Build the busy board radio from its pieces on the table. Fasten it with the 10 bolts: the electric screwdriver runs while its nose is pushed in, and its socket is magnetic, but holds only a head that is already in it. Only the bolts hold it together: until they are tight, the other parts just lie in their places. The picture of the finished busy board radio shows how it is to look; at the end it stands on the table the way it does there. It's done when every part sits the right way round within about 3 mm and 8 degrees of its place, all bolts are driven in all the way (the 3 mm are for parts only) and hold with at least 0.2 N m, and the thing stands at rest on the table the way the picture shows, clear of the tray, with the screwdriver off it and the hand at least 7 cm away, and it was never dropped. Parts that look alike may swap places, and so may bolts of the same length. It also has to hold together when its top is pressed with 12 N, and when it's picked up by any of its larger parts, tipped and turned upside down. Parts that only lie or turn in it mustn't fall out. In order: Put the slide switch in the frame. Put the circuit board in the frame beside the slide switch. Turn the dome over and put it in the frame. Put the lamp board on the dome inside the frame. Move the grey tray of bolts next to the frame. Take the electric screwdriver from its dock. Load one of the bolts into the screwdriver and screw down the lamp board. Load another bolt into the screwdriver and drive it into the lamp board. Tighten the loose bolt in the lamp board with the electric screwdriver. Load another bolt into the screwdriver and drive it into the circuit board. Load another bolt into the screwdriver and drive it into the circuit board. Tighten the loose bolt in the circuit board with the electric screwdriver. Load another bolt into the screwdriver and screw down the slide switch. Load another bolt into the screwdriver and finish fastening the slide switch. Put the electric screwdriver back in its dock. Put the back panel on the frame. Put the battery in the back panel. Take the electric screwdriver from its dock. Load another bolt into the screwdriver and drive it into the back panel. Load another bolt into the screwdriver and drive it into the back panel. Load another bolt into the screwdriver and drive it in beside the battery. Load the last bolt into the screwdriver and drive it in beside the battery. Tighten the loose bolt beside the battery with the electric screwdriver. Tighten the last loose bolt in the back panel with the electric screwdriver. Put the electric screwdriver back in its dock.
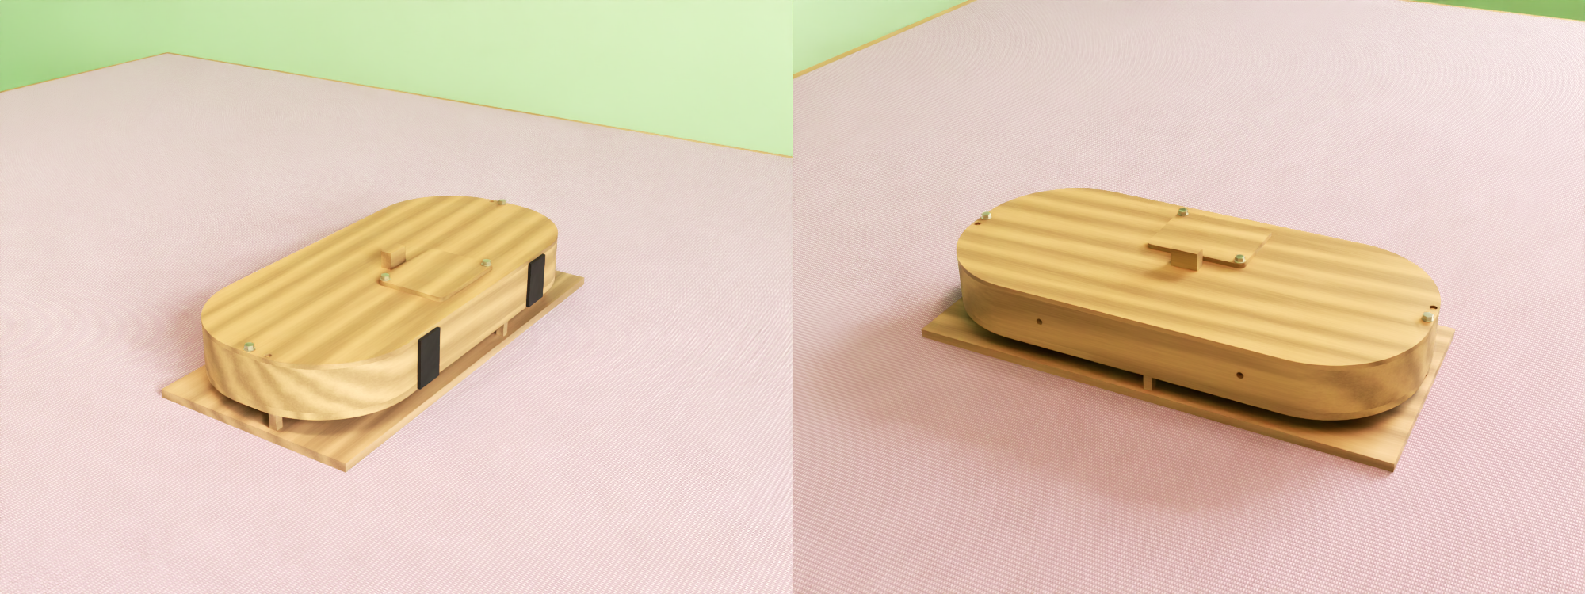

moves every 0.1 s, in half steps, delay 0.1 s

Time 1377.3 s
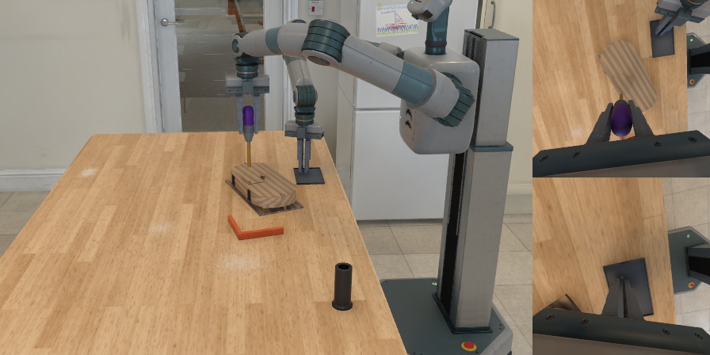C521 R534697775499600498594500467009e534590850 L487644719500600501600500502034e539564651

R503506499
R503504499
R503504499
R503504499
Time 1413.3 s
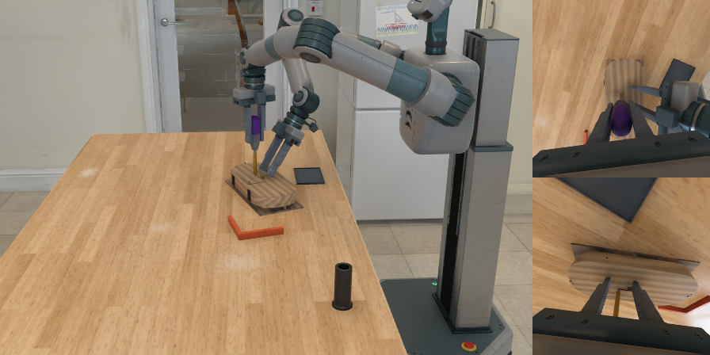C521 R500684739450584480538500407050e527577820 L491657736499600500585501552034e535565666

L501500498
hold
L504498498
L504500498
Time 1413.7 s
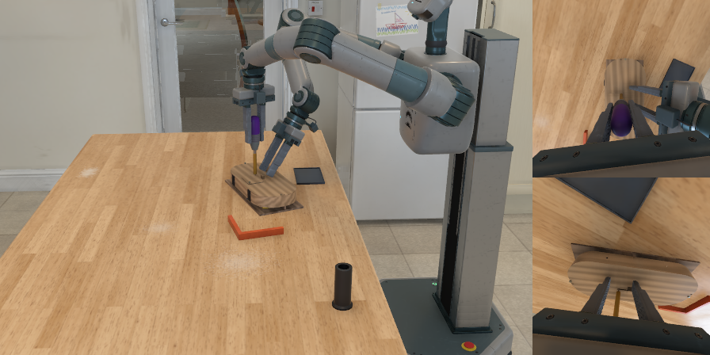C521 R500684739450584480538500407050e527577820 L491657736500600501585500552034e535565666

L504502500
L503504499
L502506501
L502508501
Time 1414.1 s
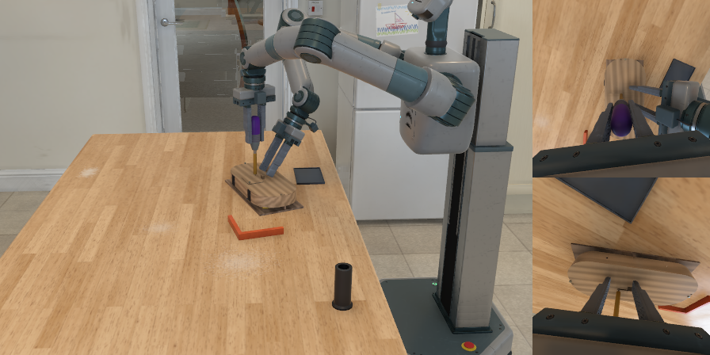C521 R500684739450584480538500407050e527577820 L491657736499600501585501552034e535565666

hold
hold
L503506499
hold
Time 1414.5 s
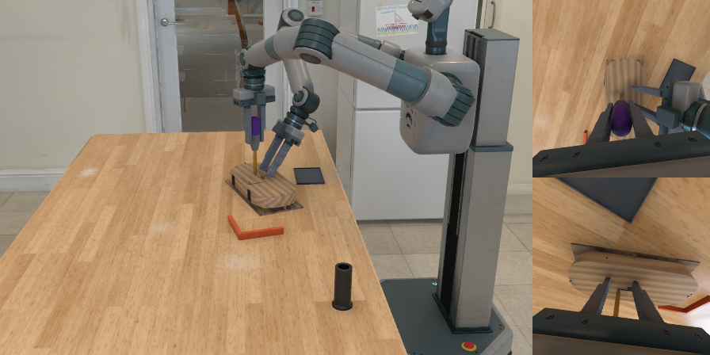C521 R500684739450584480538500407050e527577820 L491657736499600500585500552034e534566666

L503506499
L503506499
hold
L503506499
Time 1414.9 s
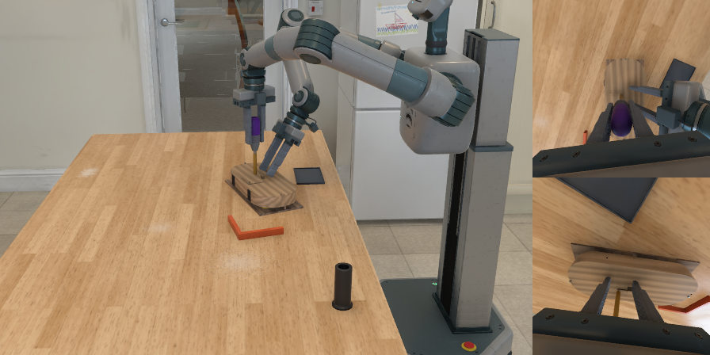C521 R500684739450584480538500407050e527577820 L491658736499600501585500552034e534566666

hold
hold
L502506501
hold
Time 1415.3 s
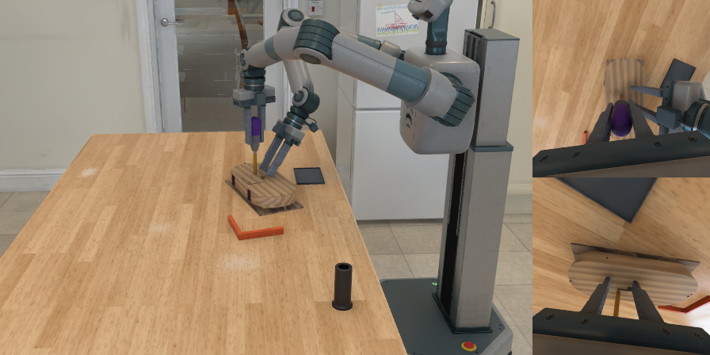C521 R500684739450584480538500407050e527577820 L491658736499600501585500552034e534566666

hold
L503506499
hold
hold
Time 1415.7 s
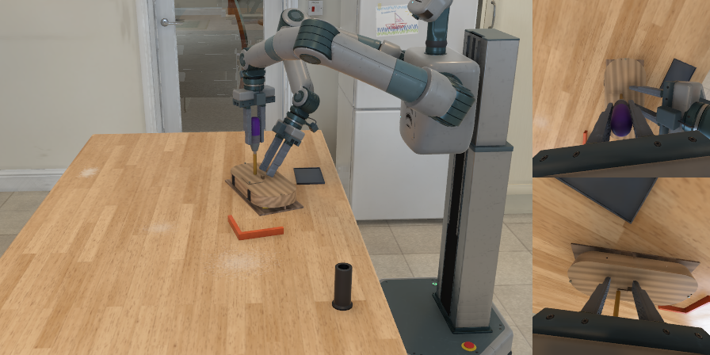C521 R500684739450584480538500407050e527577820 L491658736499600500585500552034e534566666

L503506499
hold
hold
L504506500
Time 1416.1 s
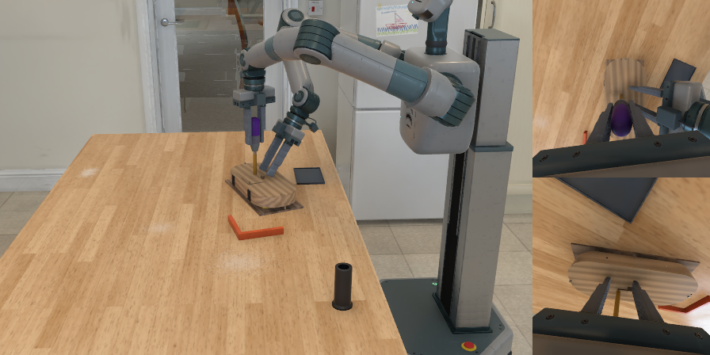C521 R500684739450584480538500407050e527577820 L491658736499600501585500552034e534566666

L503508499
hold
hold
L502506501
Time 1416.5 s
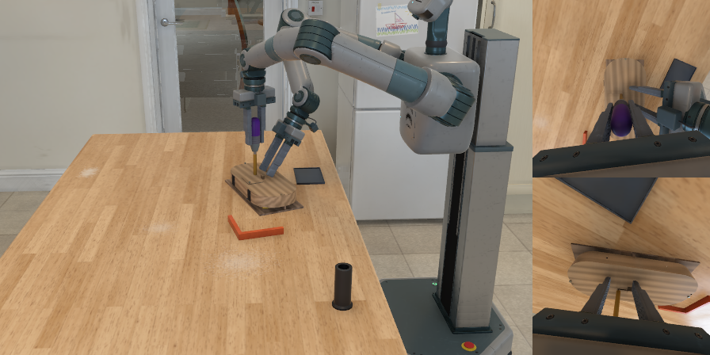C521 R500684739450584480538500407050e527577820 L491658736499600501585500552034e534566666

hold
hold
hold
hold
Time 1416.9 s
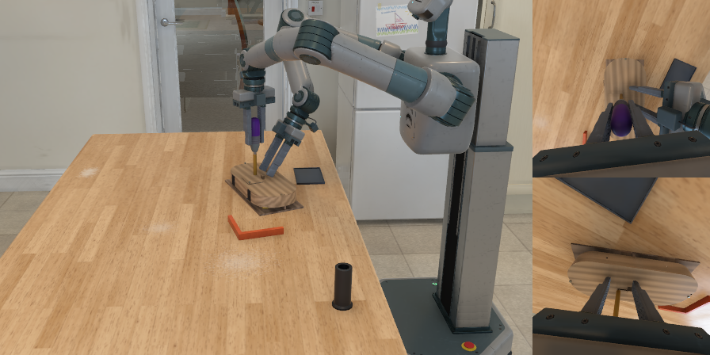C521 R500684739450584480538500407050e527577820 L491658736499600500585500552034e534566666

hold
L504508500
hold
L503506499
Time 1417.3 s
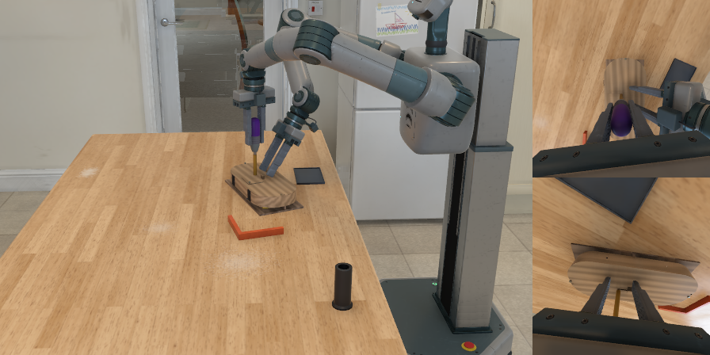C521 R500684739450584480538500407050e527577820 L491659736499600500585501552034e534566666

L502500501
L502494501
hold
hold
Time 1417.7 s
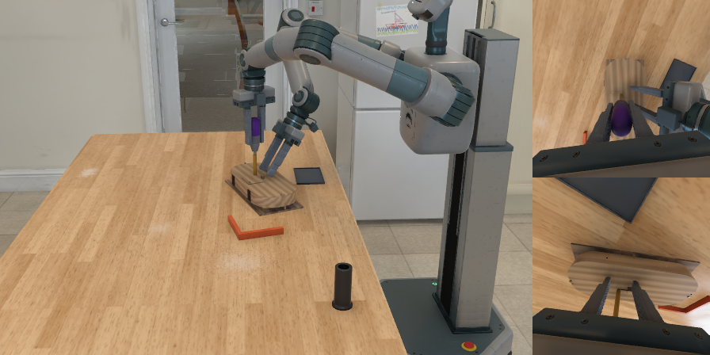C521 R500684739450584480538500407050e527577820 L491658736499600500585500553034e534566666

L503502499
L503506499
L503508499
L503510499
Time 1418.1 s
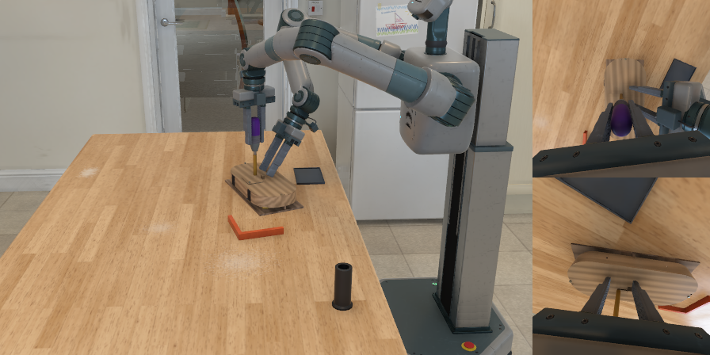C521 R500684739450584480538500407050e527577820 L491658736499600500585500552034e534566666

hold
hold
hold
hold
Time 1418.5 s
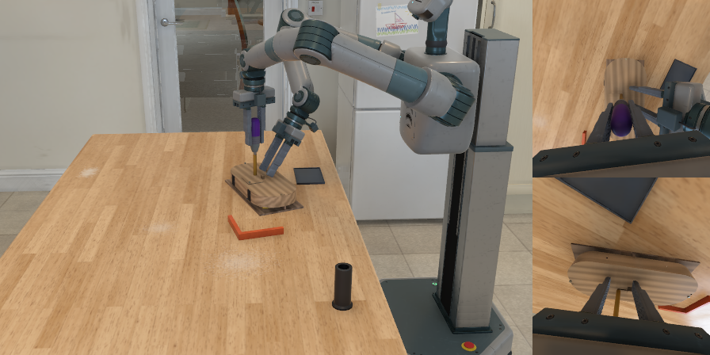C521 R500684739450584480538500407050e527577820 L491658736499600501585500553034e534566666

L503502499
L503498499
L503494499
hold
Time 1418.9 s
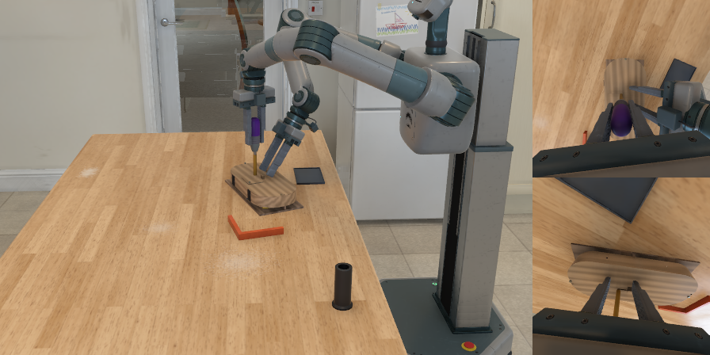C521 R500684739450584480538500407050e527577820 L491658736499600501585500552034e534566666

hold
hold
hold
hold
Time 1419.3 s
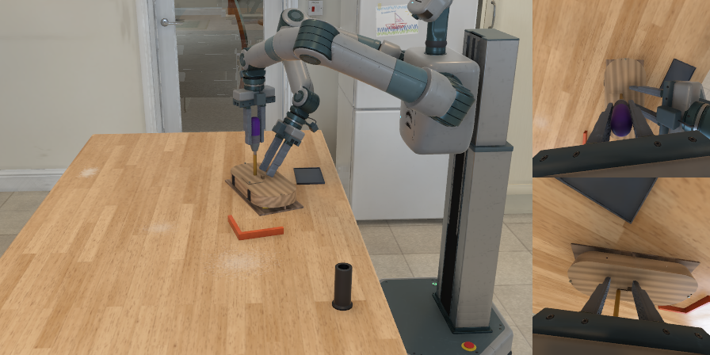C521 R500684739450584480538500407050e527577820 L491658736499600501585500552034e534566666

hold
hold
hold
hold
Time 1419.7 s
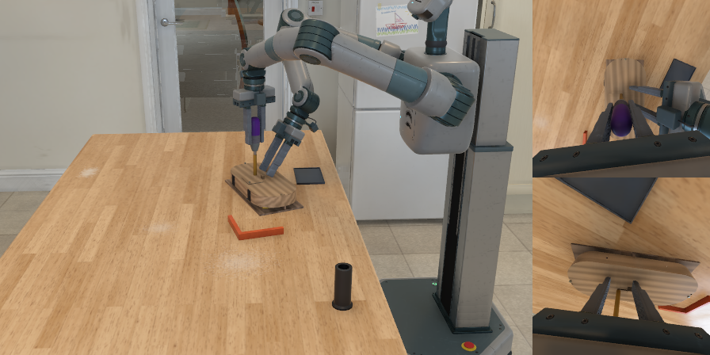C521 R500684739450584480538500407050e527577820 L491658736499600501585500552034e534566666

L502498501
hold
hold
hold
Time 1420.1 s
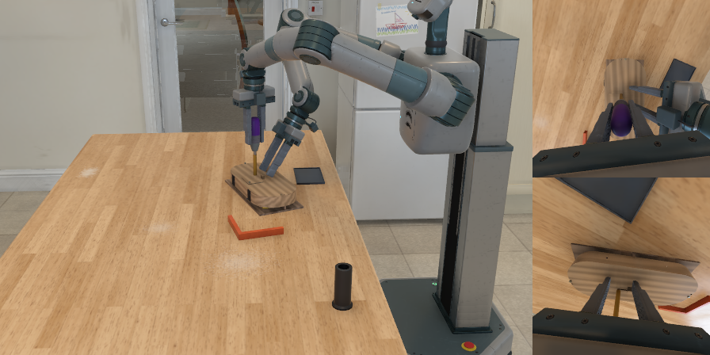C521 R500684739450584480538500407050e527577820 L491658736499600500585500552034e534566666

hold
hold
hold
hold
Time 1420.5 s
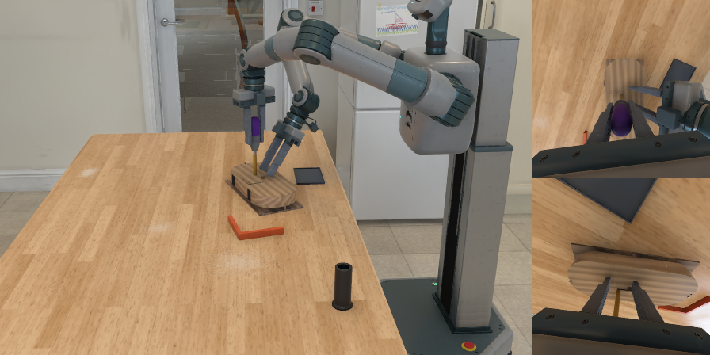C521 R500684739450584480538500407050e527577820 L491658736499600500585500552034e534566666

hold
hold
hold
hold
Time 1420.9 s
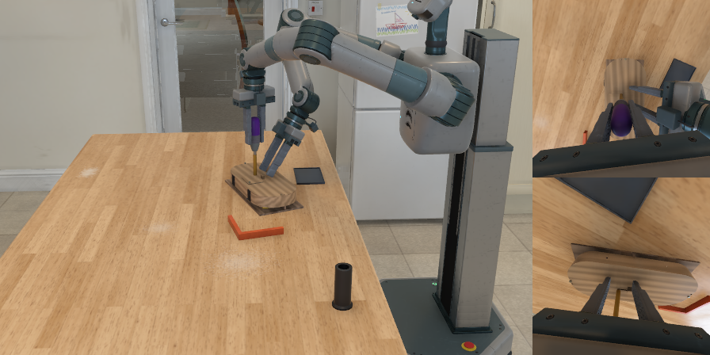C521 R500684739450584480538500407050e527577820 L491658736499600500585500552034e534566666

hold
hold
hold
hold
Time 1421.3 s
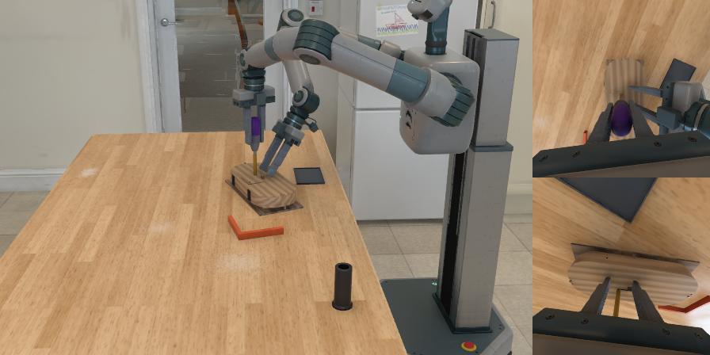C521 R500684739450584480538500407050e527577820 L491658736499600500585500552034e534566666

hold
L503494499
L503488499
L502478497
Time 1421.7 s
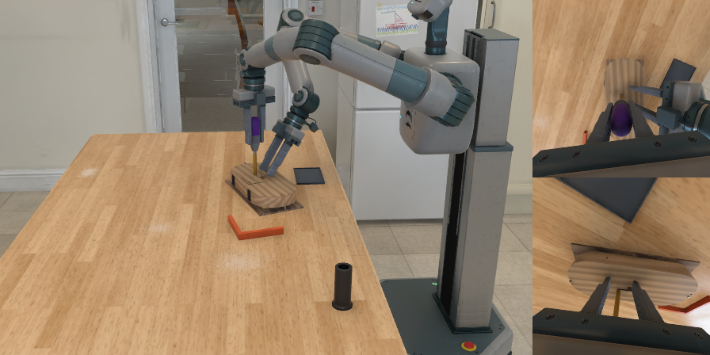C521 R500684739450584480538500407050e527577820 L491658736499600500585500552034e534566666

L500470491
L499466477
L496472459
L489476438e513494457
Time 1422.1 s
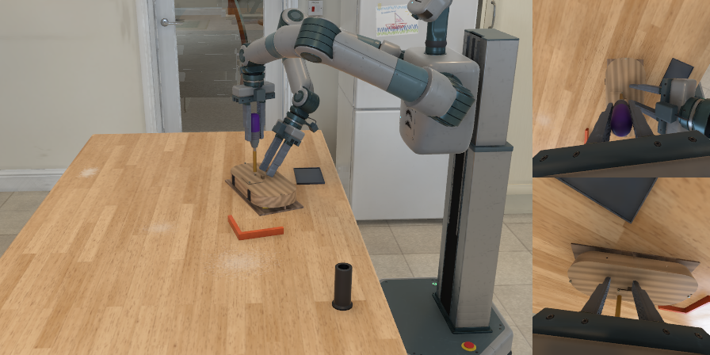C521 R500684739450584480538500407050e527577820 L491654734499600501585500552034e535565665

L487482426
L486490423
L491498431
L494506446
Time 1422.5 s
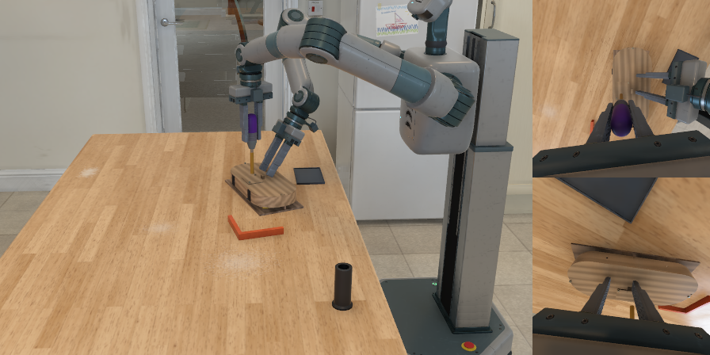C521 R500684739450584480538500407050e527577820 L489652723499600501585500552034e538564656

L498512462
L500514479
L501512489
hold
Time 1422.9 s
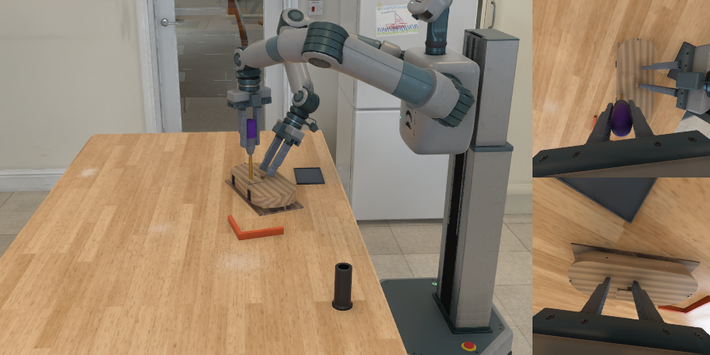C521 R500684739450584480538500407050e527577820 L488654717500600501585500552034e539565651

L503502499
hold
hold
hold
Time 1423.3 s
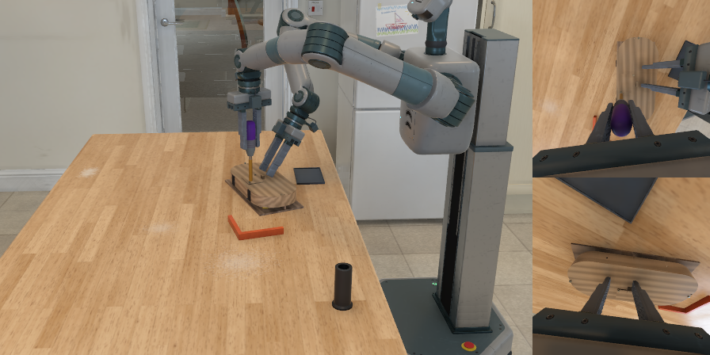C521 R500684739450584480538500407050e527577820 L488655716500600501585500552034e538566650

hold
hold
hold
hold
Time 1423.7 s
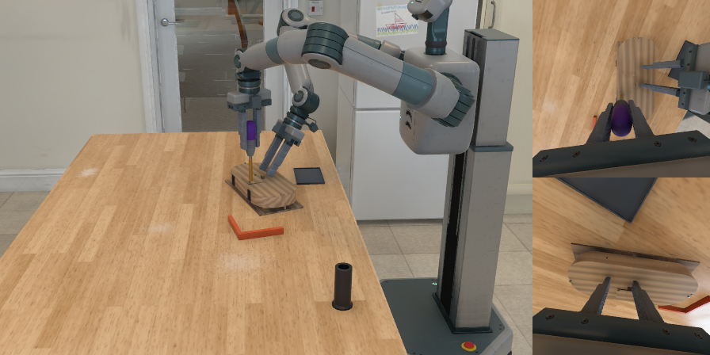C521 R500684739450584480538500407050e527577820 L488655716500600501585500552034e538566650

hold
hold
hold
hold
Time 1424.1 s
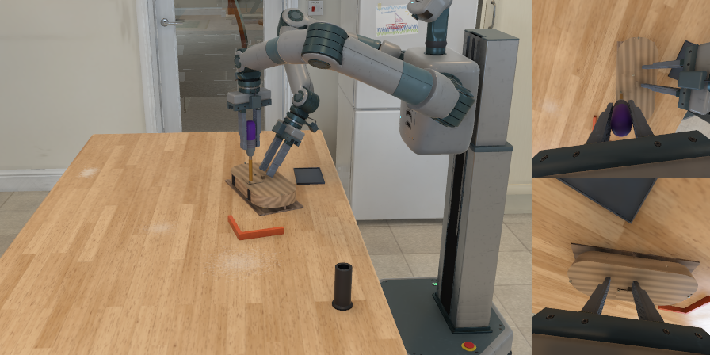C521 R500684739450584480538500407050e527577820 L488655716500600501585500552034e538566650

hold
hold
hold
hold
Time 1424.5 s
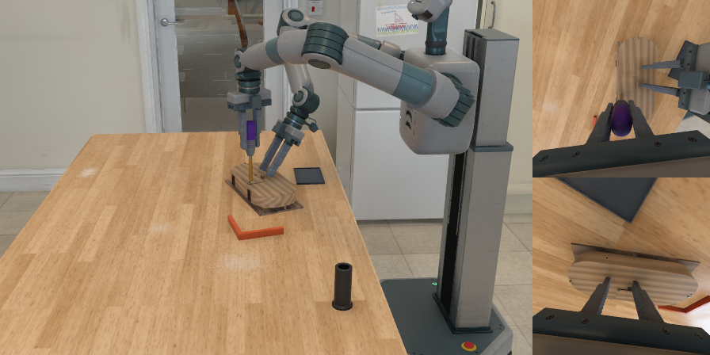C521 R500684739450584480538500407050e527577820 L488655716500600501585500552034e538566650

hold
hold
hold
hold
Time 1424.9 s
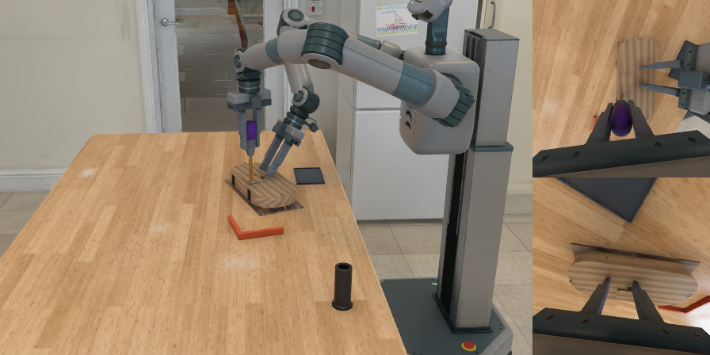C521 R500684739450584480538500407050e527577820 L488655716500600501585500552034e538566650

hold
hold
hold
hold
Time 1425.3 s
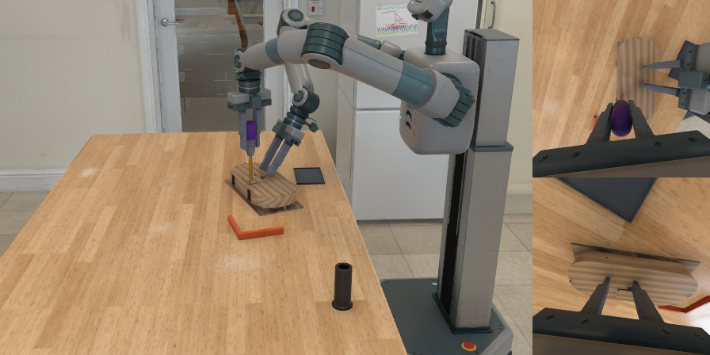C521 R500684739450584480538500407050e527577820 L488655716500600501585500552034e538566650

hold
hold
hold
hold
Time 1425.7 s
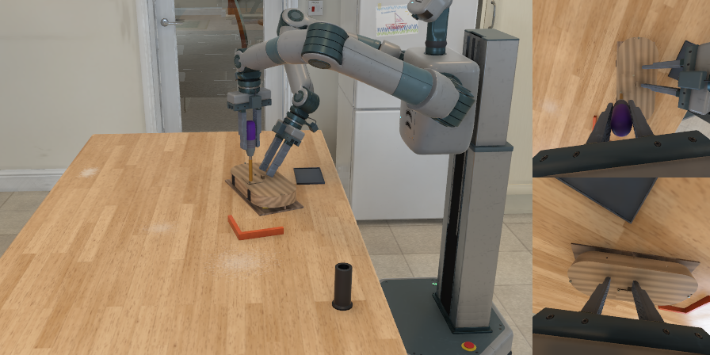C521 R500684739450584480538500407050e527577820 L488655716500600501585500552034e538566650

hold
hold
hold
hold
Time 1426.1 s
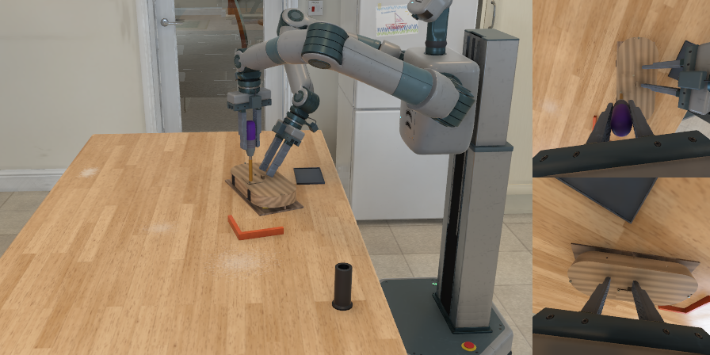C521 R500684739450584480538500407050e527577820 L488655716500600501585500552034e538566650

hold
hold
hold
hold
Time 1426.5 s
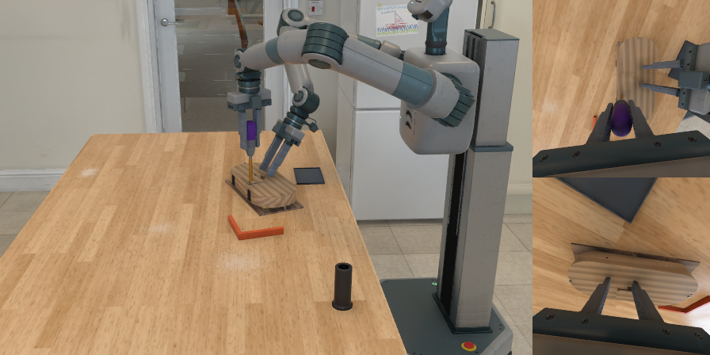C521 R500684739450584480538500407050e527577820 L488655716500600501585500552034e538566650

hold
L499496502
L497498505
L494498510
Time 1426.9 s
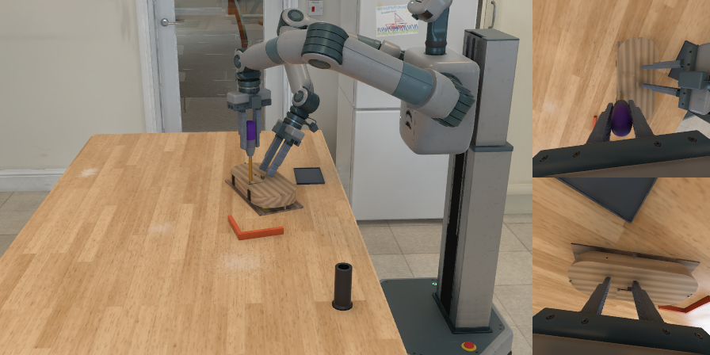C521 R500684739450584480538500407050e527577820 L488655716499600501585500552034e538566650

L495498513
L495498509
hold
L499500502
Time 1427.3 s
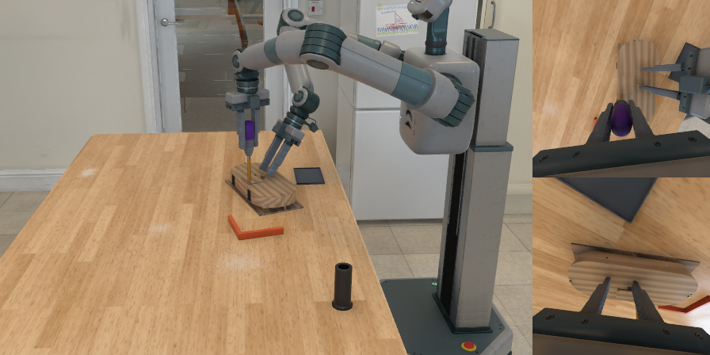C521 R500684739450584480538500407050e527577820 L487655718500600500585500552034e537566652

L502502501
hold
L503502502
L502502501
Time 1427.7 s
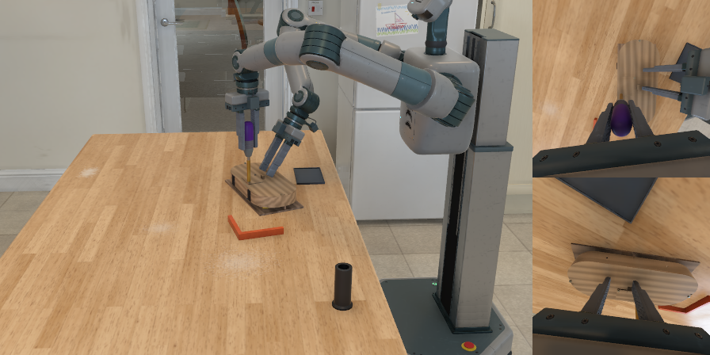C521 R500684739450584480538500407050e527577820 L486656718500600501585500552034e537567652

L500504500
L501504498
L502504497
L505504496
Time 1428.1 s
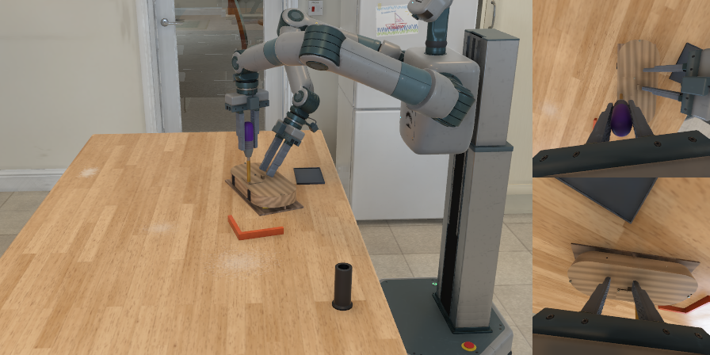C521 R500684739450584480538500407050e527577820 L486656718500600501585500552034e537567652

L506504497
L507502499
hold
L505504503
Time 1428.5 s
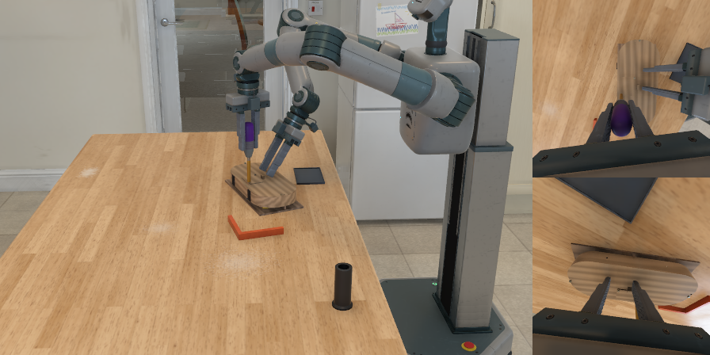C521 R500684739450584480538500407050e527577820 L487657718499600501585500552034e537567652

hold
L503504502
L502504501
L501504498
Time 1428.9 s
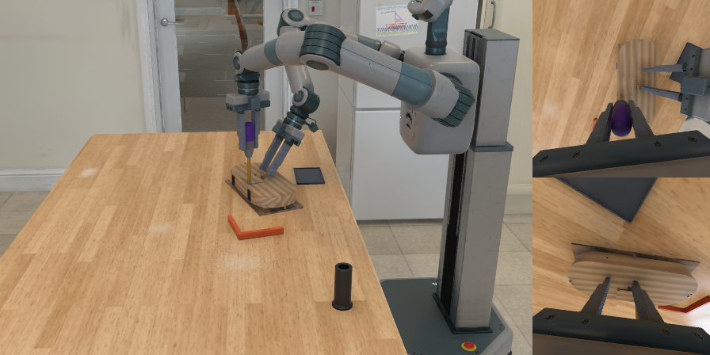C521 R500684739450584480538500407050e527577820 L487657718499600500585501552034e537567652

hold
hold
L502504497
hold
